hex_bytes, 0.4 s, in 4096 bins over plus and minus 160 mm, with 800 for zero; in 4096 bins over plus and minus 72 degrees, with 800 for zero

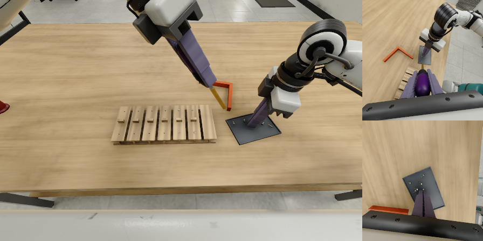R 232 393 269, -7 100 2, -26 0 -97, 2. L 49 205 262, 55 84 0, 44 -29 -85, 31. Base. Camera 408, 0 82 58, 100 0 0

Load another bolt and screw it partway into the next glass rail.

7FF7FC7C0800800800FFF800800800800800800FFF800800800
